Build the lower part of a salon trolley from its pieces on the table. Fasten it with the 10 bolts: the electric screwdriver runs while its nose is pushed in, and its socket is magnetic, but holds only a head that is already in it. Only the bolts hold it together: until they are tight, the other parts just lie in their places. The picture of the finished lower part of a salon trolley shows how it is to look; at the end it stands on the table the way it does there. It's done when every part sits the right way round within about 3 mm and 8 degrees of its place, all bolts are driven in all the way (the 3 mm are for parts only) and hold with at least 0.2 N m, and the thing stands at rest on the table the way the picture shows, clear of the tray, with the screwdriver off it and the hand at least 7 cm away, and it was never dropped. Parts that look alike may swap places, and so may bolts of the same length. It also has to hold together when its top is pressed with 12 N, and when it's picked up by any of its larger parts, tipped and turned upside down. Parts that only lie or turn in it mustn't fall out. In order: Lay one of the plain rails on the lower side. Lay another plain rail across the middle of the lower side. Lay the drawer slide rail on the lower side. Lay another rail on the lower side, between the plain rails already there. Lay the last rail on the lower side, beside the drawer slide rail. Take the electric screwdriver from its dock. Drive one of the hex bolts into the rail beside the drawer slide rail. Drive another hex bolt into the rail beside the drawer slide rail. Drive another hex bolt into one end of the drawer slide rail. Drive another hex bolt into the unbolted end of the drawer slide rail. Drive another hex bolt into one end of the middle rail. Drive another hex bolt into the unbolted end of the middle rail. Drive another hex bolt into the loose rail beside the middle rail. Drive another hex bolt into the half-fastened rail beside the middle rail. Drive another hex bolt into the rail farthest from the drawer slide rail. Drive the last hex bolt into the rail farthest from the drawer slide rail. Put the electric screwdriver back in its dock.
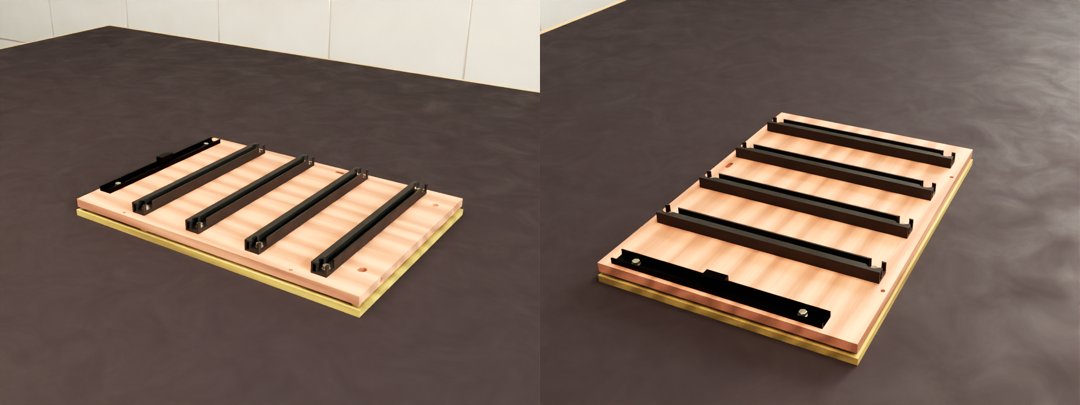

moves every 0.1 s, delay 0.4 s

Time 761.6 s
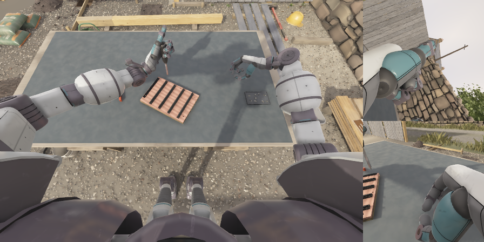C568 R582649381449583478447490584000t524544633i527573635m509555593e629618261 L495607385595473486488509401000t588384598i531450587m507456575e369590290 E500568

R545517488506490488500 L501509500
R543517489506490488500 L501508500
R536519491505492490500 L500509500
R526522493504494493500 L500509500
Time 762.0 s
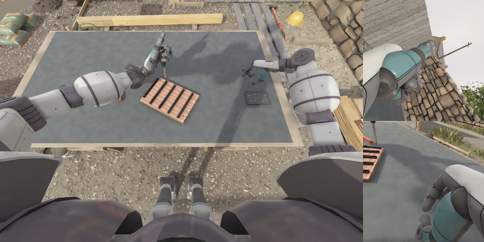C568 R603655377467593481434492574000t524544633i527573635m509555593e637612258 L494613385596475486488508401000t588384598i531450587m507456575e369591290 E500568

R515523496502497496500 L500508500
R507521498501499498500 L500506501
R502516499 L501504500
R501509500 L500502499
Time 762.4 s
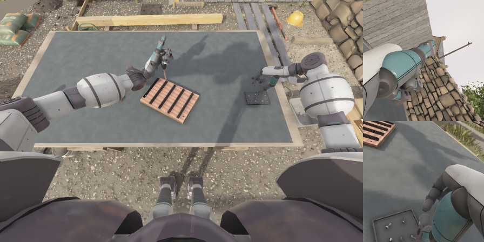C568 R620663372484598486424496564000t524544633i527573635m509555593e641609255 L494617385596476486488508401000t588384598i531450587m507456575e370593290 E500568

R500504500500500499500
R500501500 L500500500
hold
hold
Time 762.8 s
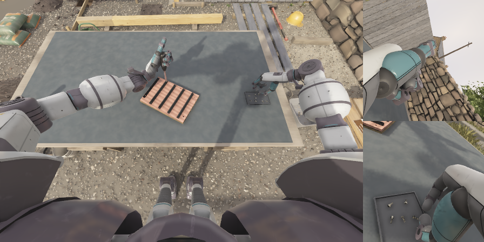C568 R624671372486598488422497563000t524544633i527573635m509555593e639610255 L494620385596475486488508401000t588384598i531450587m507456575e371594290 E500568

hold
hold
hold
hold
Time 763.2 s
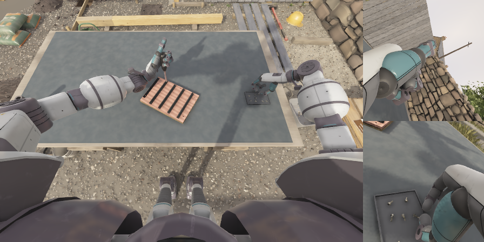C568 R624672372487598488422498563000t524544633i527573635m509555593e639610255 L494620385596475486488508401000t588384598i531450587m507456575e371594290 E500568

hold
hold
hold
hold
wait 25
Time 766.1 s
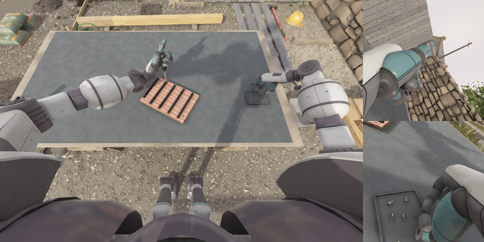C568 R624672372487598488422498563000t524544633i527573635m509555593e639610255 L494620385596475486488508401000t588384598i531450587m507456575e371594290 E500568

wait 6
L500499501
L500500502
L501502502i501500496
L501503501
L501503500
L501503499
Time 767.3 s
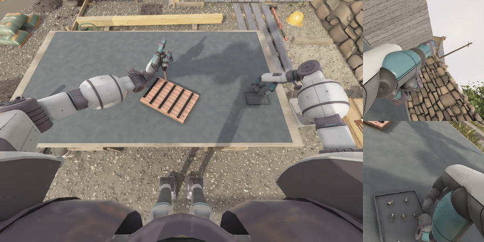C568 R624672372487598488422498563000t524544633i527573635m509555593e639610255 L494620385596475486488508401000t588384598i531450587m507456575e371594290 E500568

L500503499
L500502500i500500496
L500502500
L500502500
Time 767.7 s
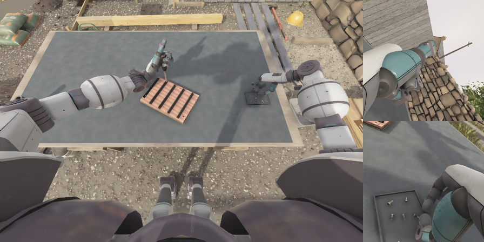C568 R624672372487598488422498563000t524544633i527573635m509555593e639610255 L494621386596475486488508401000t588384598i532450587m507456575e372594291 E500568

L500502499
L500502499
L500502500
L500502500
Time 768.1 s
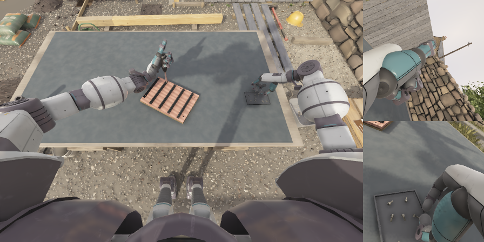C568 R624672372487598488422498563000t524544633i527573635m509555593e639610255 L494622385596475486488508401000t588384598i532450587m507456575e373595291 E500568

L500501500
L500501500
L500499500
hold
